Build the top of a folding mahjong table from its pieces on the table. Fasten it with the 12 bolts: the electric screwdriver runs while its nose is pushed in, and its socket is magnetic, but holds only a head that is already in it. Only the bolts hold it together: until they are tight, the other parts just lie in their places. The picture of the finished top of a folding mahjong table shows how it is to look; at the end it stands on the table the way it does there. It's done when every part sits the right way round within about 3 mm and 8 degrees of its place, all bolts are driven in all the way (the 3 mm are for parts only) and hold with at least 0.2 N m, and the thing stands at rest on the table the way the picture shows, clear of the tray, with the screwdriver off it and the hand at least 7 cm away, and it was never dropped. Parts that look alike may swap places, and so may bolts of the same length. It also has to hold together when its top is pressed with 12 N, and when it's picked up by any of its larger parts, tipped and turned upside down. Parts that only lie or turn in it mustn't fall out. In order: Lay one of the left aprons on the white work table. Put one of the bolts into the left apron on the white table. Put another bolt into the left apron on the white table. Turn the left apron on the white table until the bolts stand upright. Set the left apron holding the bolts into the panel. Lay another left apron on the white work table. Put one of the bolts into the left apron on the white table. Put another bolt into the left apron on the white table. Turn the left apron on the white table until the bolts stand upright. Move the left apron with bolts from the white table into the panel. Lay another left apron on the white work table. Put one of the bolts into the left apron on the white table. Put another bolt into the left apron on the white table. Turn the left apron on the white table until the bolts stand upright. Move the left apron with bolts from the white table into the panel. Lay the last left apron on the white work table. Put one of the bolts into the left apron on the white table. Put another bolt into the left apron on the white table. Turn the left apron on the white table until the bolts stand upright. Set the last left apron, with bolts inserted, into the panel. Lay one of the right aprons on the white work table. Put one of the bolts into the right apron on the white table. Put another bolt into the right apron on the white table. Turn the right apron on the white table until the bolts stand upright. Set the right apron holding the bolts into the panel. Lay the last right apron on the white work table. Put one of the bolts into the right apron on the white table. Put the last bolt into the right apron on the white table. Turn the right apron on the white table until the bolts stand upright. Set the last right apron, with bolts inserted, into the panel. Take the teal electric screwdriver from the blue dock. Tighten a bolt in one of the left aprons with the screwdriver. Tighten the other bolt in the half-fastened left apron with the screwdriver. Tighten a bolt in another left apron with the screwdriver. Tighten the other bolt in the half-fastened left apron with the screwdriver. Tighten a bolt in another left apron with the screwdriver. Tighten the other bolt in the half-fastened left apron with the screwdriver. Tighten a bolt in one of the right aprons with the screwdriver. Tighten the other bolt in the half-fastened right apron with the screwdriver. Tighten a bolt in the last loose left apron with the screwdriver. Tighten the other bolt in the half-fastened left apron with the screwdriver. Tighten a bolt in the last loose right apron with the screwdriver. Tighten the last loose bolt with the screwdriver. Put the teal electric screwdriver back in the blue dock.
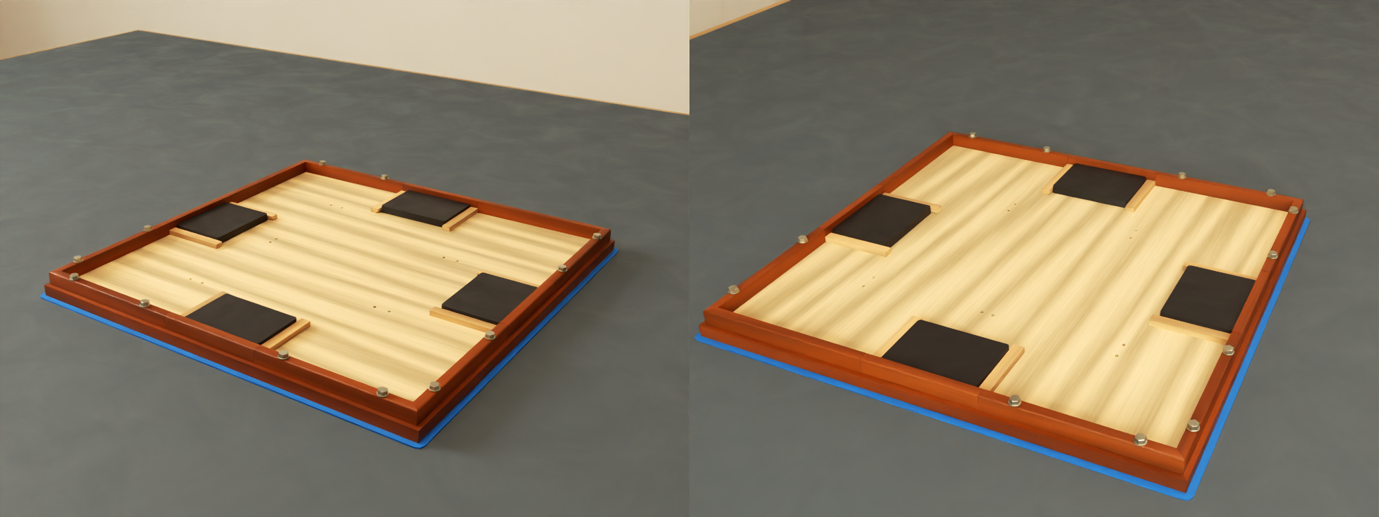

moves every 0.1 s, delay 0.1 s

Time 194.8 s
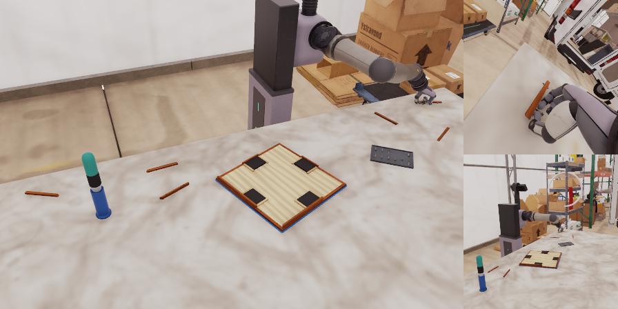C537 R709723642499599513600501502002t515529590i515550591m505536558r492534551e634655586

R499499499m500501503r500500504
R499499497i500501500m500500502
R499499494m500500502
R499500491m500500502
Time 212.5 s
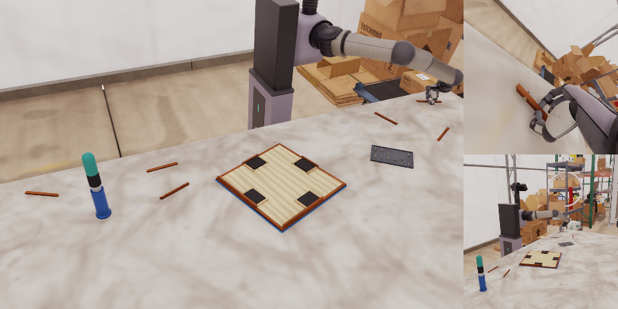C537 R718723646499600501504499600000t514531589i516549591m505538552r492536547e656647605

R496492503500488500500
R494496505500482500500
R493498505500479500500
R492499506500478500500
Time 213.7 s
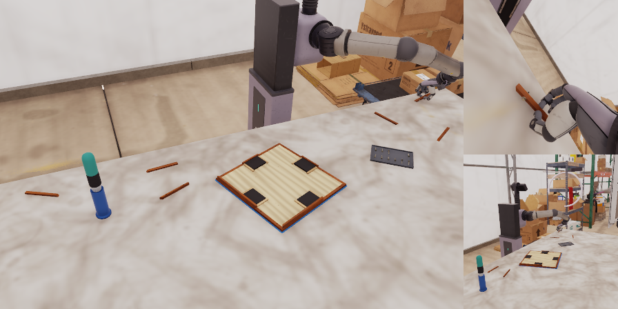C537 R712721651499600501440499580000t515531590i516549591m505538552r492536547e662648616

R494499505500478500500
R495499505499478500500
R495499505499478500500
R496499505500478500500
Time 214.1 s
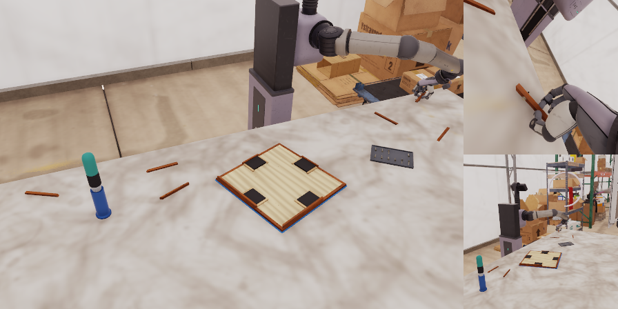C537 R710721653499600501419499558000t515531590i516549591m505538552r492536547e665648623

R495499505500478500500
R496499505500477500500
R496499505499477500500
R496500505500478500500
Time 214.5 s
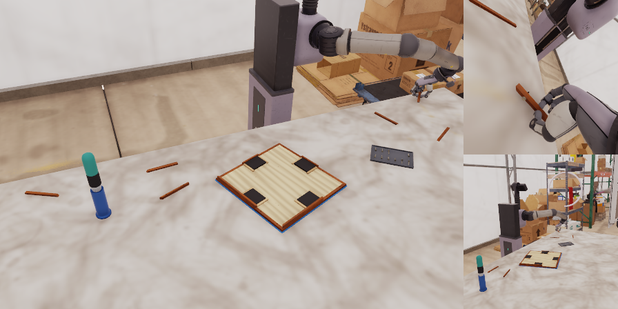C537 R709721654499600501407499537000t515531590i516549591m505538552r492536547e667649626

R496500505500478500500
R496499505500478500500
R496499505500478500500
R496499505500478500500
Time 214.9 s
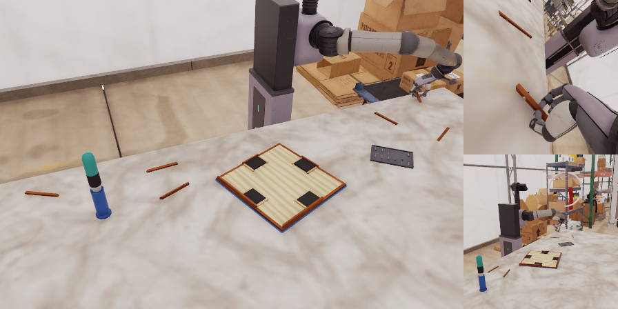C537 R707721656499600501400499508000t515531590i516549591m505538552r492536547e668648632

R496500504500481500500
R497502504500486500500
R498504503500492499500
R498506502
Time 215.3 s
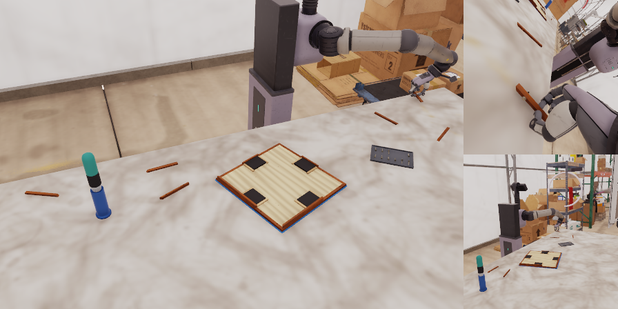C537 R707722657499600501401499489000t515531590i516549591m505538552r492536547e669648634

hold
R499503500
hold
Rt501504498i501495497
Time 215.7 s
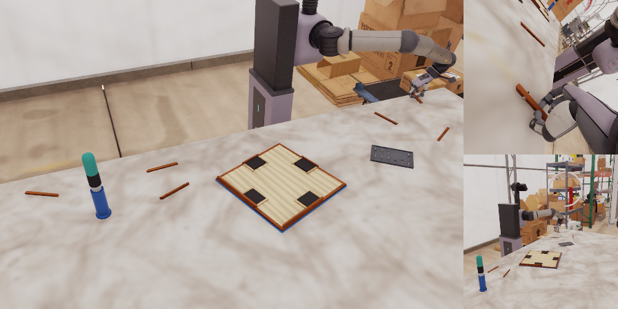C537 R706723657500600501401500488000t515531590i516549591m505538552r492536547e669648635

Rt500502499i500498499
Rt500499500i500501500
Rt500498500i500502500
Rt500498500i500502500
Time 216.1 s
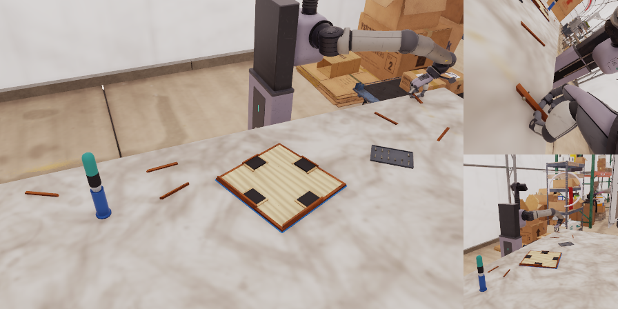C537 R706723657500600501401500488002t515529590i516550591m505538552r492536547e669648635

hold
Rt500498500i500503500
Rt500495500i499504500m500499504r500499503
Ri499504500m500499505r500499504
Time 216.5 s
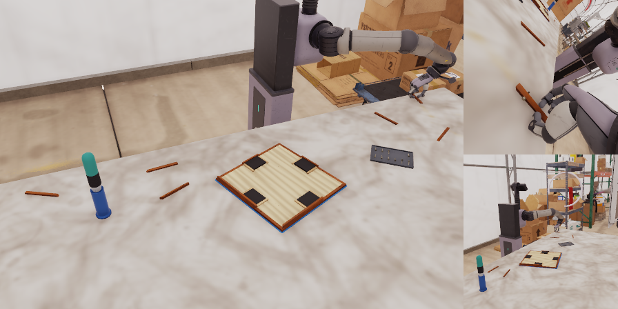C537 R706723657500600501401500488006t515527590i515553591m505538553r492536548e669648635

Rm500500505r500499504
Rm500500505r500499505
R499495500i500501501m500500505r500499504
R499491501r500499503
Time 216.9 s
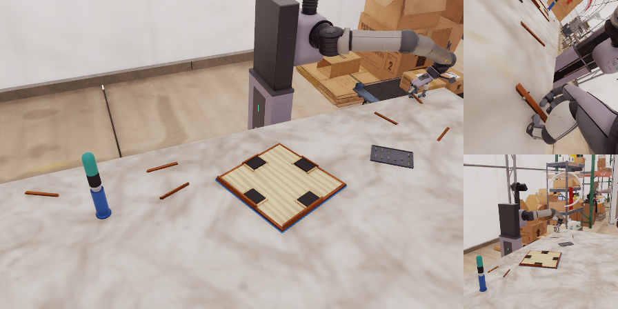C537 R706723657500600501401500488010t515524590i515555591m505537559r492534553e669648635

R498488509
R497489518r500500501
R496492527
R496495532e503503515
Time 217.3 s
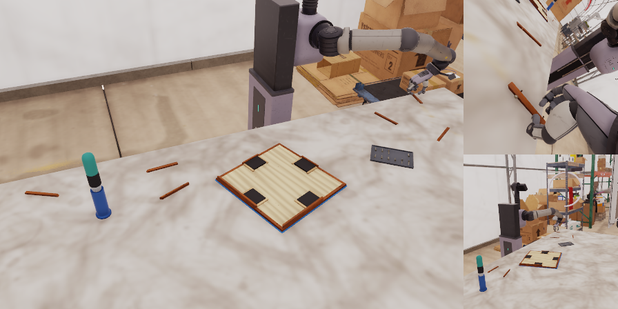C537 R706720661500600501401500489010t515524590i515556592m505537562r492534555e669646636

R496497532
R496499528
R497499520500500500500
R497499514
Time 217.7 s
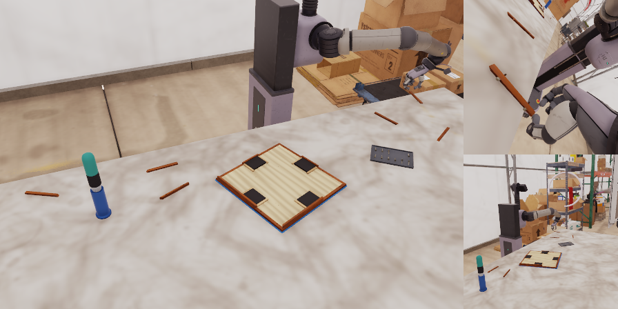C537 R705719671500600501401500488010t515524590i515556592m505537562r492534555e670647641

hold
hold
hold
R499499501
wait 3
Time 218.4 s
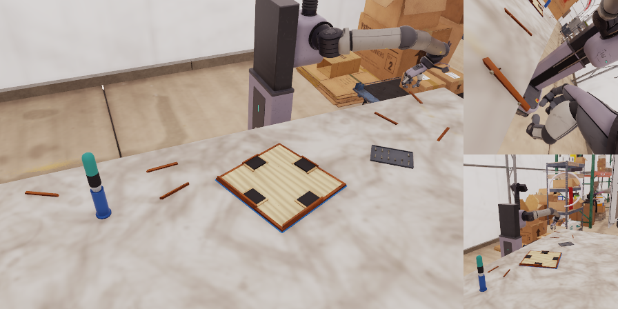C537 R704719673500600501401500488010t515524590i515556592m505537562r492534555e670647643

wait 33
R500501497
R501503492500501500500
R502506489
R502508489500502500500
R501509493
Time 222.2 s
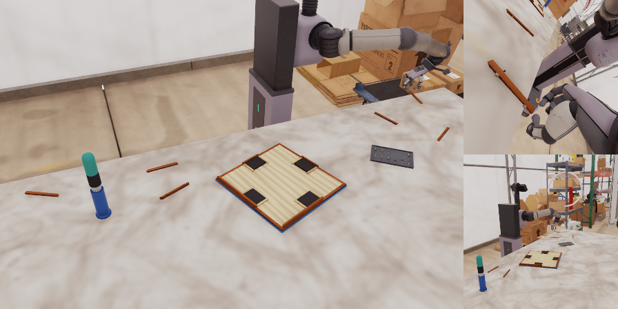C537 R705721670499600501401499489010t515524590i515556592m505537562r492534555e670648641

R500509497
R500506499
R499504500
hold
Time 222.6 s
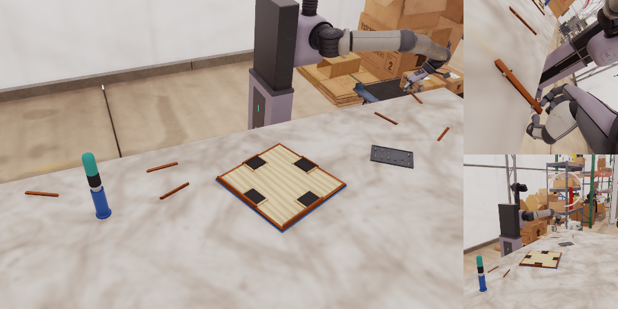C537 R706724669499600501400499490010t515524590i515556592m505537562r492534555e670650642

hold
Rt500501501i500498500
Rt500501500i500498499
Rt500505499i500495498m500500499r500500499
Rt500508497i501492497m500500497r500500497
Rt501509496i502492496
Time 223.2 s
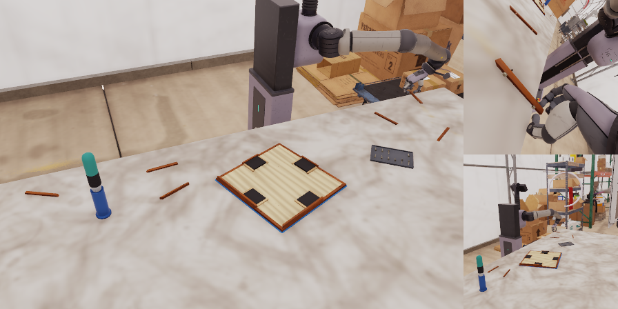C537 R706724669499600501400500490006t515526590i515553591m505537561r492534555e670650642

Rt501507497i501494497m500500497r500500498
Ri501495498m500500497r500500498
Rt501506498i501494498r500500498
Ri501493498m500500497r500500498
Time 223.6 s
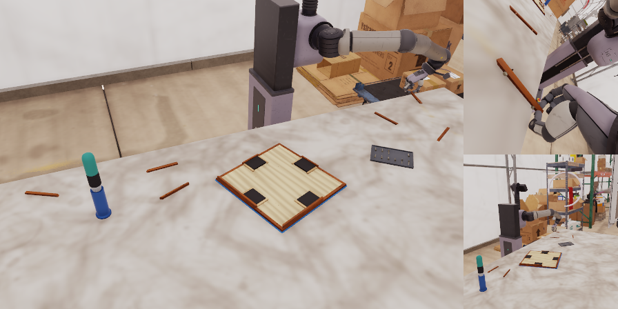C537 R706724669499600501400499490001t515530588i516550590m505537558r492534552e670650642

Rt500507498i501492497r500500498
Rt500508497m500500498r500500498
Ri501491496m500500498r500501498
Rm500501498r500501498
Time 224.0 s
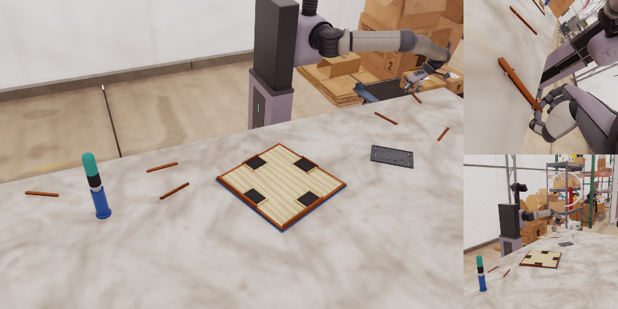C537 R705724669499600501400500490000t515530589i515549591m505537554r492534549e670650642

Ri502491495
Rt501509496r500501499
hold
Rr500501499
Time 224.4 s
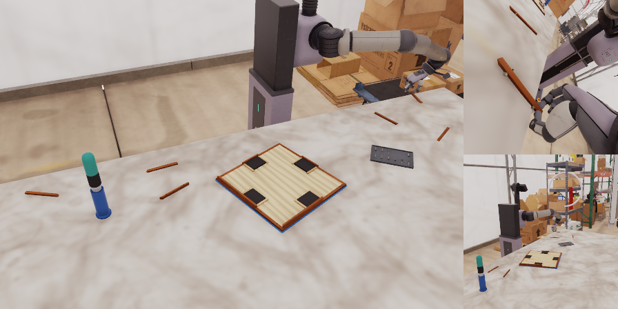C537 R705724669499600501400500490000t515530589i516549591m505538553r492535548e670650642

R499498501499500499500
R499496501500500496500
R499495501500501490500
R499495500501501484500
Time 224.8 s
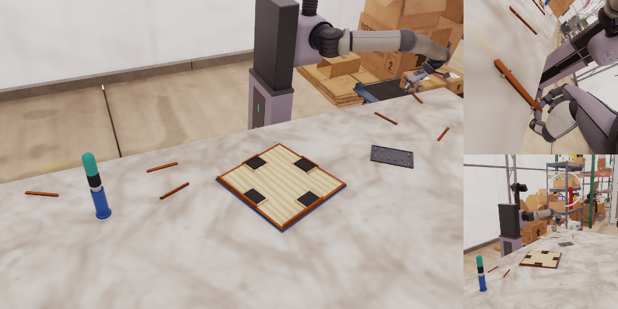C537 R706724669502600501400502490000t515531590i516549591m505538553r492536547e670648640

R499496500501502480500
R499496500502502478500
R498497501501502477500
R498497501501502477500
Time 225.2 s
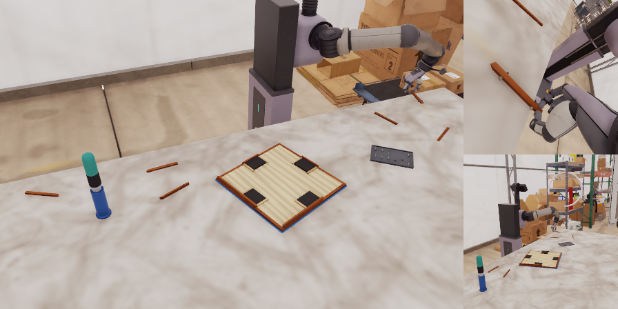C537 R706723669522598501403522493000t514531590i516549591m505538553r492536547e667641633

R498498501501502476500e488483477
R499498500501502476500
R498498500502502476500
R498498500501502477500
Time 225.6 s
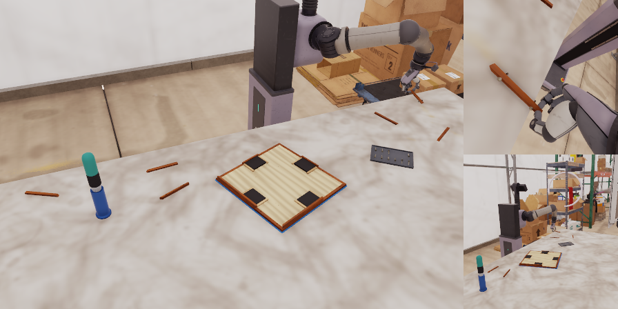C537 R707722669549587502413549495000t514531590i516549591m505538553r492536547e663635625

R498498501501502477500
R499498501500502477500e493485498
R499499501500502477500
R498499501500502477500t502508496
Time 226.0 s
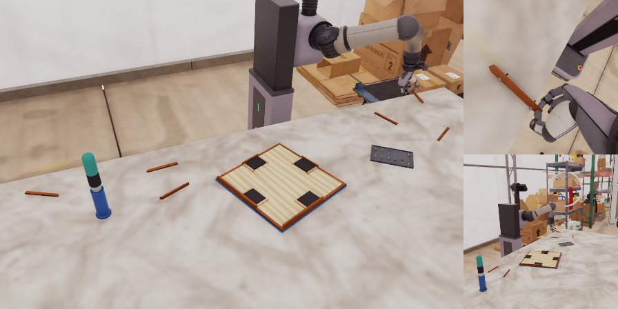C537 R708721668571570501430571498000t514531590i516549591m505538553r492536547e660629622

R498499501500501477500e499495503
R498499501500501476500
R499499501500502476500
R500500501500502476500
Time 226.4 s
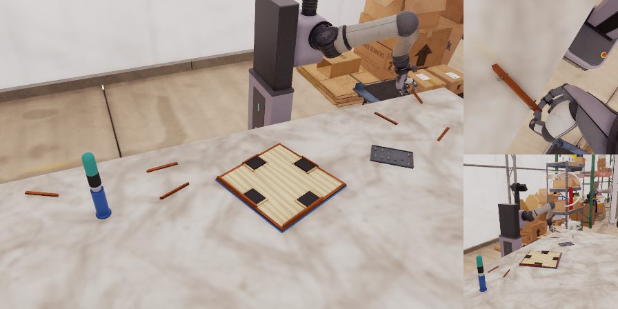C537 R708720668589545499455589499000t515530590i516549591m505538553r492536547e660628623

R500500501500502477500
R500500501500502477500
R500499501500502479500
R499499501500501483500e507518503
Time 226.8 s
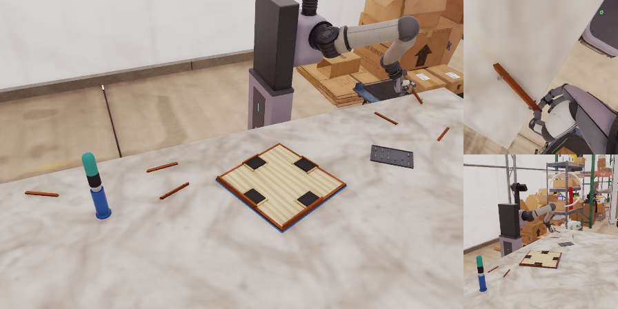C537 R708720668597523497477597500000t515530590i516549591m505538553r492536547e662632624

R500499501500501488500
R499499501500500492500
hold
hold
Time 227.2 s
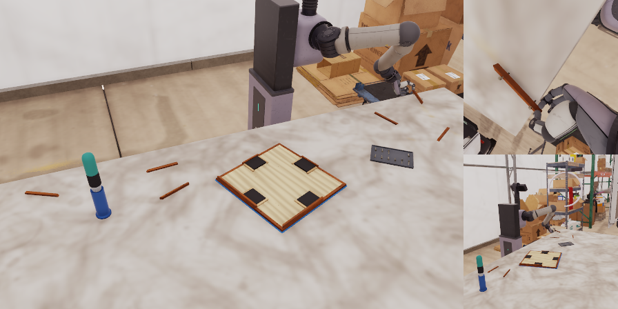C537 R709719668600506495494600501000t516530590i516549591m505538553r492536547e664637625

R500500500500500499500
hold
hold
hold
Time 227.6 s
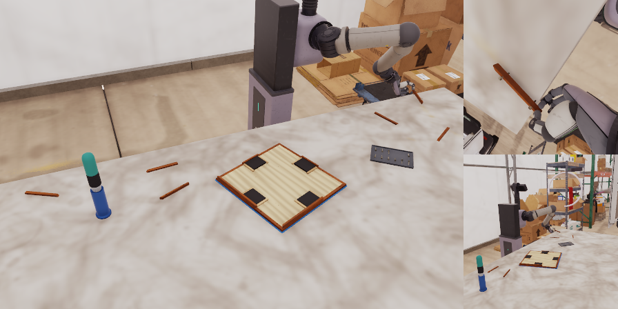C537 R709719668600504496496600501000t516530590i516549591m505538553r492536547e664637625

hold
hold
hold
hold
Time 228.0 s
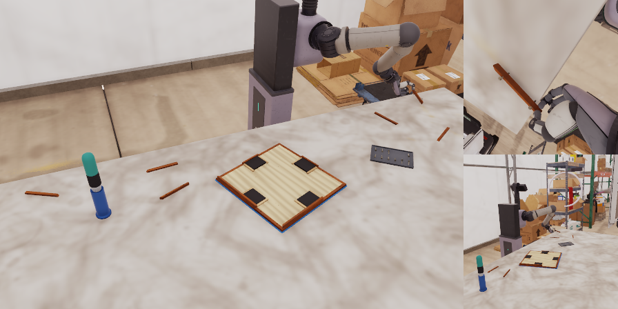C537 R709719668600504496496600501000t516530590i516549591m505538553r492536547e664637625

hold
hold
hold
hold
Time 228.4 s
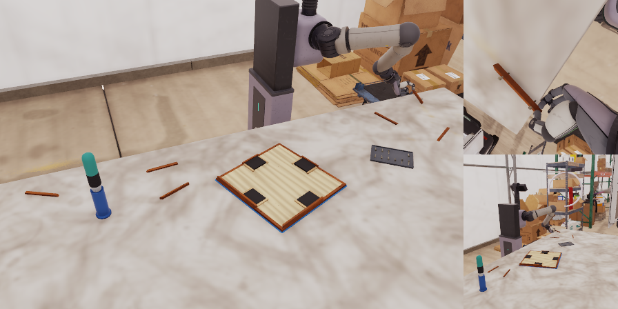C537 R709719668600504496496600501000t516530590i516549591m505538553r492536547e664637625

hold
hold
R499500500499500500500
R499501500498500500500
R500502500t500508496
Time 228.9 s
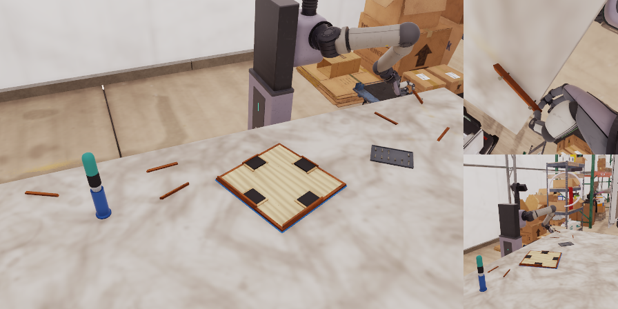C537 R709719668600504495496600501000t516530590i516549591m505538553r492536547e664637625

R500503500498500500500
R500504500
R500504500
Rt500510495
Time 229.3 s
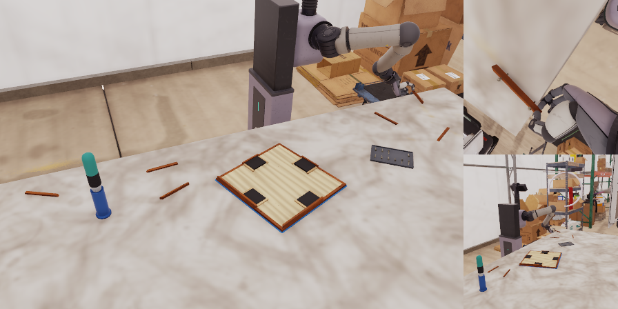C537 R709720668600504495496600499001t515529590i516547591m505538553r492536547e665638626

R500503500
hold
Rt500508496i500496497
R499502500t500503499i500499500
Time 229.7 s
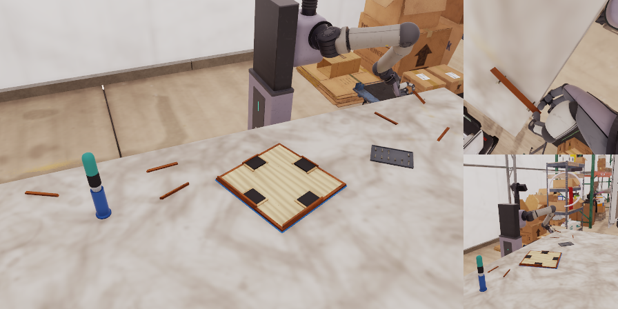C537 R709721668600504495496600499001t515528592i516545589m505538553r492536547e665638627

Rt501500499i500502501
Rt501498499i500503501
Ri500503501
Rt500499500
